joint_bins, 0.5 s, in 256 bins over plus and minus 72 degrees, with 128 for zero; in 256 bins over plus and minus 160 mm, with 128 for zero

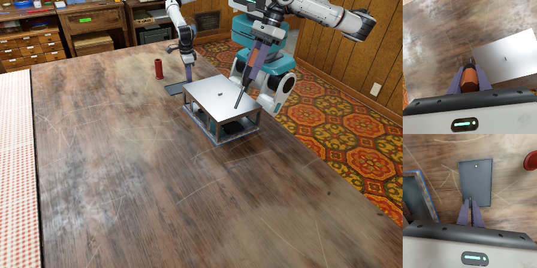R joints 78 26 -97 94 -98 79 94, 435 -83 798, -6 3 -100, -42 -91 0, 8. L joints 91 72 -70 109 -97 90 16, 500 369 1058, 40 -1 -91, -31 -94 -13, 34. Torso joints 357. Base. Camera 1174 946 1522, -47 -60 -65, -78 62 0

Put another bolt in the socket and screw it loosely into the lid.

125 127 126 126 125 125 127 19 128 128 128 128 128 128 128 47 128 128 128 128
